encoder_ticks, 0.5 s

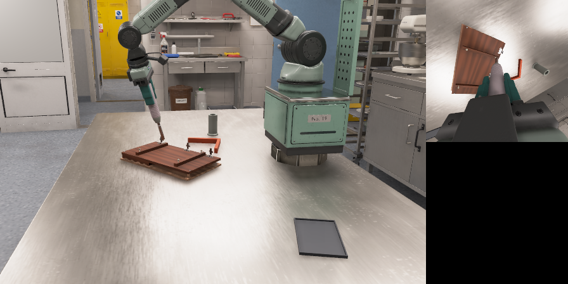R joints -9 49 -14 81 -3 65 14, 516 -80 212, -25 -23 -94, -20 -94 28, 32. Camera 513 1210 443, -16 -94 -29, -99 16 0
1948,2602,1887,2972,2010,2791,2203,32

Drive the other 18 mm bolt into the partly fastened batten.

1993,2570,1943,2966,2085,2715,2162,0
